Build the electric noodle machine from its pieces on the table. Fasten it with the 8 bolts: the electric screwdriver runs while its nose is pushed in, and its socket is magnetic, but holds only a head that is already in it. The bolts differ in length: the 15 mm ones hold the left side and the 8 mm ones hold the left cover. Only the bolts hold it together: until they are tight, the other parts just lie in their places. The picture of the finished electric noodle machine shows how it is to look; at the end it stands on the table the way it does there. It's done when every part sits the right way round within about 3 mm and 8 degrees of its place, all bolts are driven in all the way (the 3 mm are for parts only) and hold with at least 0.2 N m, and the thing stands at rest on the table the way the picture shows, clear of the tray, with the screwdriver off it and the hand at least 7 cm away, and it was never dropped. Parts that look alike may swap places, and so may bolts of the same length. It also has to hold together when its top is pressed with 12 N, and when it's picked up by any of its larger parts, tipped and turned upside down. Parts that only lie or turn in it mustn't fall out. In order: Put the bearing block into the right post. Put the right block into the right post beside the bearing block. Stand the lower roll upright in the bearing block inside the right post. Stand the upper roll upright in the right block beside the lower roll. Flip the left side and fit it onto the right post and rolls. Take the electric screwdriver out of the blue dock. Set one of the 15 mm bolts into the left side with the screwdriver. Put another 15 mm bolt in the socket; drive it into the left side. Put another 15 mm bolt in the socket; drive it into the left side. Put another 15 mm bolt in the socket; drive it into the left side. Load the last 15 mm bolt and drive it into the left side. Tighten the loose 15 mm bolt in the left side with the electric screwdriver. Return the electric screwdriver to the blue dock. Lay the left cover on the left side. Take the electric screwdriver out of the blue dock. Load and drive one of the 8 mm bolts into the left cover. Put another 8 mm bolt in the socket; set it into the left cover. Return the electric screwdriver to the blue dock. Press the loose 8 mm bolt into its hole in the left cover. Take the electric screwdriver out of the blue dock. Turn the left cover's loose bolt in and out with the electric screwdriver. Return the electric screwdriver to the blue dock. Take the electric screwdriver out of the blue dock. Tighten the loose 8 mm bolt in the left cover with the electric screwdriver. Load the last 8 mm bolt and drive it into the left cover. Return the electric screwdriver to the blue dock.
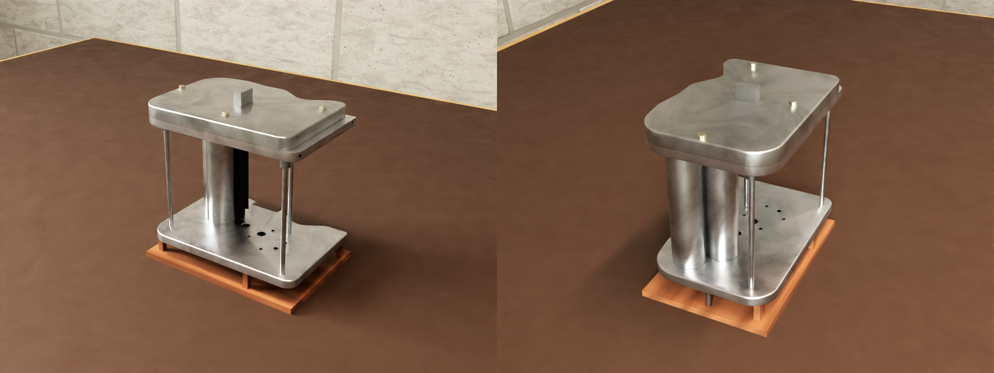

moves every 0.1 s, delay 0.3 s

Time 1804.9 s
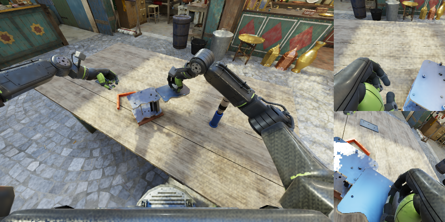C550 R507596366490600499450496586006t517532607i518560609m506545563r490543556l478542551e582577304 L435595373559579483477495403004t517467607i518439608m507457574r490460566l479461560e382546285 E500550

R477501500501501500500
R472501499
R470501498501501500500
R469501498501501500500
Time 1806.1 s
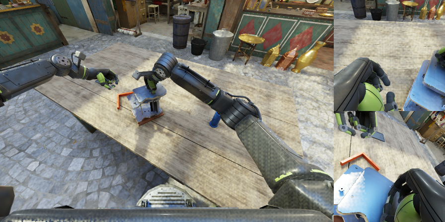C550 R476598367491600502452494588006t517532607i518560609m506545563r490543556l478542551e558575310 L435595373559579483477495403004t517467607i518439608m507457574r490460566l479461560e383546285 E500550

R500508499
R501507499
R501505499
R501503499
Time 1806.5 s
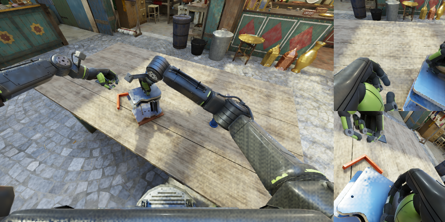C550 R471601367491600503453493588006t517532607i518560609m506545563r490543556l478542551e553576310 L435595373559579483477495403004t517467607i518439608m507457574r490460566l479461560e383546285 E500550

R501501499
hold
hold
hold
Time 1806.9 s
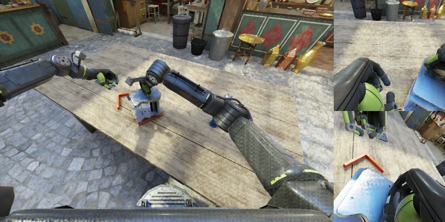C550 R471604367491600503453493588006t517532607i518560609m506545563r490543556l478542551e553578309 L435595373559579483477495403004t517467607i518439608m507457574r490460566l479461560e383546285 E500550

hold
hold
hold
Rt500503498
R501499499
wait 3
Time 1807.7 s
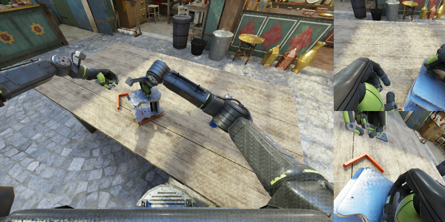C550 R471604367491600503453493588006t517532607i518560609m506545563r490543556l478542551e553578309 L435595373559579483477495403004t517467607i518439608m507457574r490460566l479461560e383546285 E500550

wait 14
Ri501493496
hold
hold
hold
hold
hold
hold
hold
hold
hold
Rt501503498
hold
hold
hold
hold
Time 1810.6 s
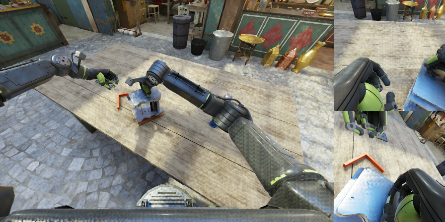C550 R471604367491600503453493588006t517532607i518560608m506545563r490543556l478542551e553578309 L435595373559579483477495403004t517467607i518439608m507457574r490460566l479461560e383546285 E500550

hold
hold
hold
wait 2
R501498499501501500500
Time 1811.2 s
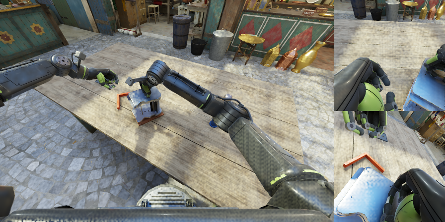C550 R471604367491600503453493588006t518532607i518560608m506545563r490543556l478542551e553578309 L435595373559579483477495403004t517467607i518439608m507457574r490460566l479461560e383546285 E500550

R500498498
R499498498501501499500
R499498498
R500498498500500499500
Rt499504498
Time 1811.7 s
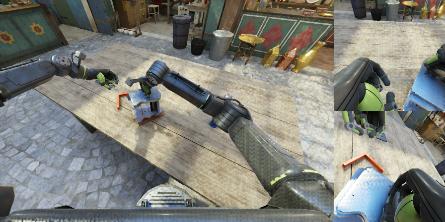C550 R471604367491600504453493588006t518532607i518560608m506545563r490543556l478542551e553578309 L435595373559579483477495403004t517467607i518439608m507457574r490460566l479461560e383546285 E500550

hold
hold
hold
R501498499
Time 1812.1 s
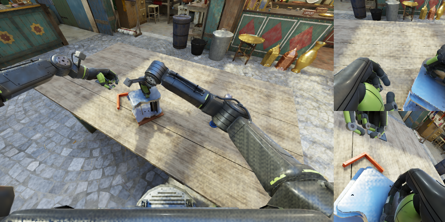C550 R470604367493600504454493588006t518532607i518560608m506545563r490543556l478542551e552578309 L435595373559579483477495403004t517467607i518439608m507457574r490460566l479461560e383546285 E500550

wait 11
Ri501494497
hold
hold
hold
hold
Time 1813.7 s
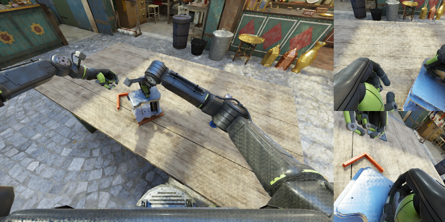C550 R470604367493600504454493588006t517532607i518560608m506545563r490543556l478542551e552577309 L435595373559579483477495403004t517467607i518439608m507457574r490460566l479461560e383546285 E500550

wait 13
Rt500504497
hold
hold
hold
hold
hold
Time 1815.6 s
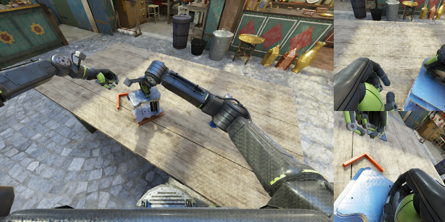C550 R470604367493600504454493588006t517532607i518560608m506545563r490543556l478542551e552577309 L435595373559579483477495403004t517467607i518439608m507457574r490460566l479461560e383546285 E500550

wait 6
R500498498501499500500
R500498498501498500500
hold
hold
hold
hold
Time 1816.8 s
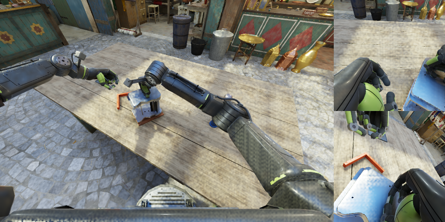C550 R470604367493600504452493587006t517532607i518560608m506545563r490543556l478542551e552578309 L435595373559579483477495403004t517467607i518439608m507457574r490460566l479461560e383546285 E500550

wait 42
R501500499 L501500499
R501501499 L501502499
R501501499
hold
hold
hold
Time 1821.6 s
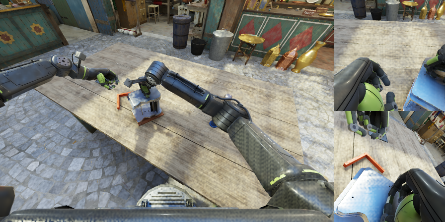C550 R470604367492600504452493587006t517532606i518561608m506545563r490543556l478542551e552578309 L435596373559579483477495403004t517467607i518439608m507457574r490460566l479461560e383546285 E500550

hold
hold
hold
hold
hold
hold
hold
hold
hold
hold
hold
Rt500503498
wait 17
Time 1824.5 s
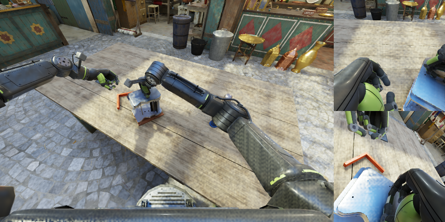C550 R470605367493600504452493587006t517532606i518561608m506545563r490543556l478542551e552578309 L435596373559579483477495403004t517467607i518439608m507457574r490460566l479461560e383546285 E500550

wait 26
Ri501493496
hold
hold
hold
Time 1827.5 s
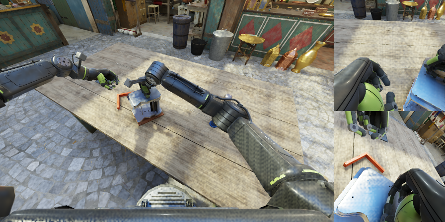C550 R470605367493600504452493587006t517532606i518561608m506545563r490543556l478542551e552578309 L435596373559579483477495403004t517467607i518439608m507457574r490460566l479461560e383546285 E500550

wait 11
Rt500502499i501495497
Rt500501499i500498499
Rt500499500i500501500
Rt500496501i500503500
Rt500494502i500505500
Rt499490500i498511499m500499505r500500503l501498502
R501499499i499508499m500498507r500499504l500499503
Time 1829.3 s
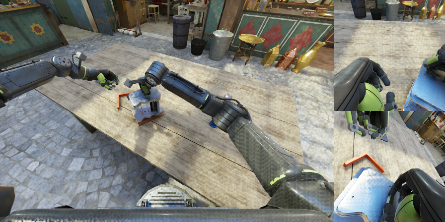C550 R470605367493600504452493587006t517532606i518561608m506545563r490543556l478542551e552578309 L435596373559579483477495403004t517467607i518439608m507457574r490460566l479461560e383546285 E500550

Rt499493499m500499509r500498507l500498506
Rt500497500m500500506r500499504l500500504
R501498498i500499500m500501504r500500503l500500502
R501497498t501499500r500500502l500500502
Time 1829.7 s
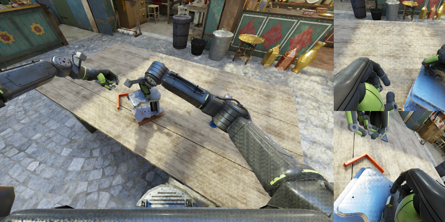C550 R470605367493600504452493587019t516523607i517571608m506543567r490542559l478540553e552578309 L435596373559579483477495403004t517467607i518439608m507457574r490460566l479461560e383546285 E500550

R501494499t501500500r500499503
R502491499t500502500m500500501r500500502
R502488499t500503500r500500502l501499502
R502486499r500500501
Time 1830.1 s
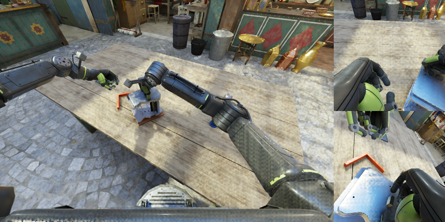C550 R470604367493600504452493587022t516520606i517571607m506544573r490541563l478540557e552578309 L435596373559579483477495403004t517467607i518439608m507457574r490460566l479461560e383546285 E500550

R501484499
R500484499
R500487499
R500491499
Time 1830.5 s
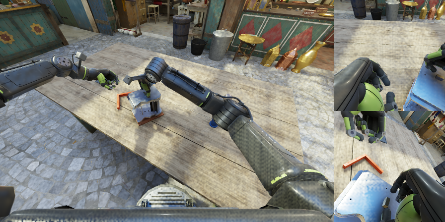C550 R470600367493600504452493587020t517522606i517571607m506544574r490540566l479539560e552576310 L435596373559579483477495403004t517467607i518439608m507457574r490460566l479461560e383546285 E500550

R501495499
hold
hold
hold
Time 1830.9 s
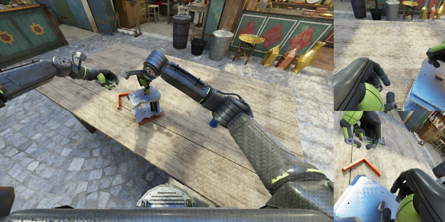C550 R470595367493600504452493587019t517523606i517571607m506544574r490540566l479539560e552573311 L435596373559579483477495403004t517467607i518439608m507457574r490460566l479461560e383546285 E500550

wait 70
R501496499
R502490499
R504483498501500499500
R507476497501499498500
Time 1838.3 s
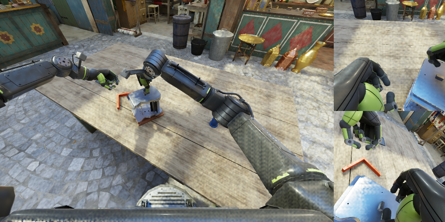C550 R470595367493600504452493587019t517523606i517571607m506544574r490540566l479539560e552573311 L435596373559579483477495403004t517467607i518439608m507457574r490460566l479461560e383546285 E500550

R514473496502499496500
R523474495504499493500
R533479493506499490500
R543483493507499487500
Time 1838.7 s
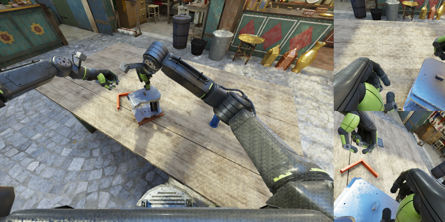C550 R472587366495600505451493587019t517523606i517571607m506544574r490540566l479539560e552570311 L435596373559579483477495403004t517467607i518439608m507457574r490460566l479461560e383546285 E500550

R547486493508499485500e531487500
R547488493508498485500
R546489491508498485500
R546488490508498485500
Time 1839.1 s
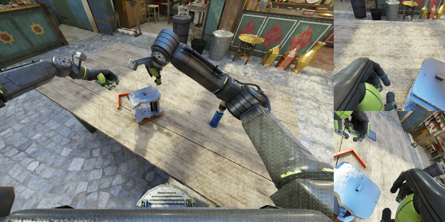C550 R488579365510598515449492586019t517523606i517571607m506544574r490540566l479539560e560565312 L435596373559579483477495403004t517467607i518439608m507457574r490460566l479461560e383546285 E500550

R547488490509498485500
R548491491509498484500
R548495492508499484500e534491488
R549498493508499485500
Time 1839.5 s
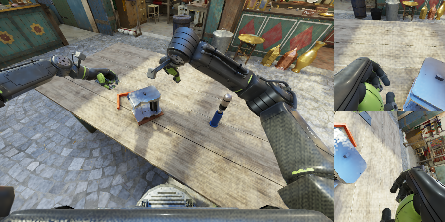C550 R508574362531591528445493583019t517523606i517571607m506544574r490540566l479539560e574560311 L435596373559579483477495403004t517467607i518439608m507457574r490460566l479461560e383546285 E500550

R549502493508499485500
R548509493508498485500
R548511493508498485500
R549512492508499485500
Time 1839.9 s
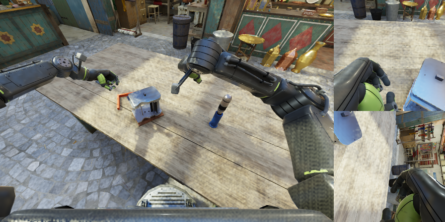C550 R529573359549577540442495581019t517523606i517571607m506544574r490540566l479539560e589558306 L435597373559579483477495403004t517467607i518439608m507457574r490460566l479461560e383547285 E500550

R550512491509499485500
R551512491509498485500
R549511492508498486500
R543510493507499487500e527499465
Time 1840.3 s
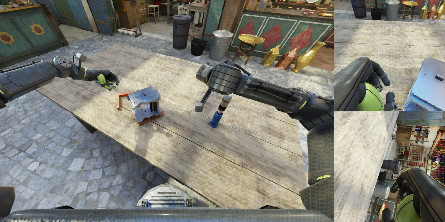C550 R550577357564559550439499579019t517523606i517571607m506544574r490540566l479539560e605560295 L435597373559579483477495403004t517467607i518439608m507457574r490460566l479461560e382547285 E500550

R534509495506499490500
R522506496504499493500
R512504496502500496500
R505500498
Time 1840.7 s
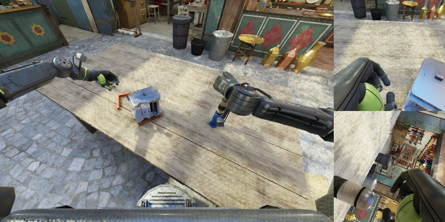C550 R570584354572539558437502577019t517523606i517571607m506544574r490540566l479539560e620563279 L435599372559579483478495403004t517467607i518439608m507457574r490460566l479461560e383549284 E500550

hold
R500499499
hold
hold
hold
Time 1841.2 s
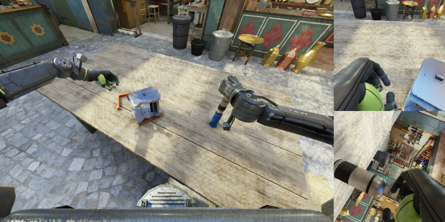C550 R576586355573534559436503577019t517523606i517571607m506544574r490540566l479539560e625564275 L435600373559579483479495402004t517467607i518439608m507457574r490460566l479461560e384549285 E500550

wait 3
Rt501498504i499504506m500500504r500500501
Rt501489513i500515515m499503520r500498512l500499504
Rt501477517i501527516m498525542r498508537l501501526
Rt500470512i503529509m498548544r496541553l497524546
Rt499476504i505518502m499557528r495567540l492559539
Rt498487499m500533510r499557517l491560517
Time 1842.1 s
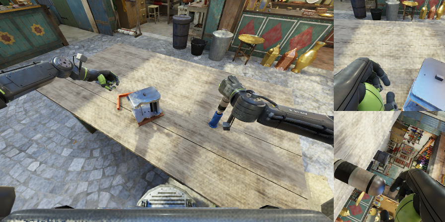C550 R576583352573534559436503577031t518516615i516581619m506544588r490538574l479538563e625561272 L436597370559579483478495402004t517467607i518439608m507457574r490460566l479461560e384546282 E500550

Rt498495499i502501500m500518500r502525501l497536498
Rm500508500r502509498l501512495
Rl501508496
hold
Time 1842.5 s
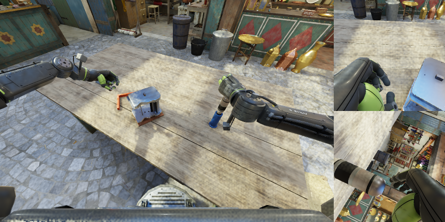C550 R576583352573534559436503577096t516489623i521605624m504599626r486602623l471594607e625561272 L436597370559579483478495402004t517467607i518439608m507457574r490460566l479461560e384546282 E500550

hold
hold
hold
hold
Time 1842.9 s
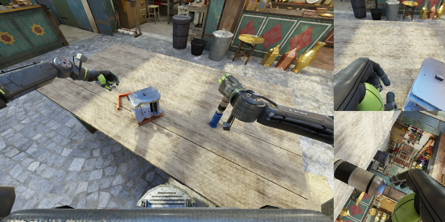C550 R576583352573534559436503577096t515487623i521606624m504607626r488606621l472605602e625561272 L436597370559579483478495402004t517467607i518439608m507457574r490460566l479461560e384546282 E500550

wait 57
R500500499t500506501i500495501m500494499r500493500l500496502
R500503499t500512501i500488501m500488499r500487500l500491505
R500507499t499515501i500486501m500489500r500487500
R499513499t499514500i500489500m500487500r500487500l500494503
R499518499t500504500i500499500m500498500r500495500l500494503
R499522498t501515500i500493500m500494500r500495500l500493502
R499524497t502528497i500485499m500491499
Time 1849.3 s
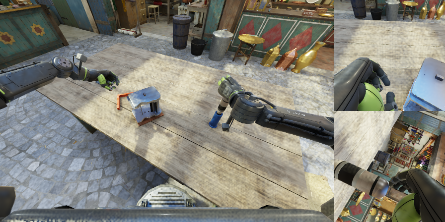C550 R576585352573534559436503577078t515501624i521592626m504595625r488593621l472597606e624561272 L436597370559579483478495402004t517467607i518439608m507457574r490460566l479461560e384546282 E500550

R499524497t502532496i500482499m500489499
R499522498t499491500i500503500m500499500
R499518499
R500516500
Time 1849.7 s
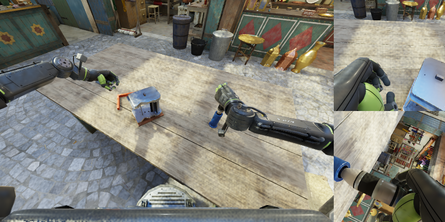C550 R575595351573534559436503577044t516523623i521580625m504585625r488587621l472589609e624566272 L436597370559579483478495402004t517467607i518439608m507457574r490460566l479461560e384546282 E500550

R500515499
R500512498
R501510499
R501509499e498501502
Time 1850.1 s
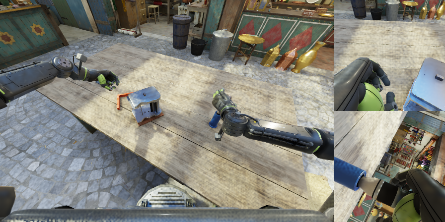C550 R575603352573534559436503577062t515509624i521586626m504586625r488587621l472589609e623569272 L436597370559579483478495402004t517467607i518439608m507457574r490460566l479461560e384546282 E500550

R500507499
R500504500
hold
hold
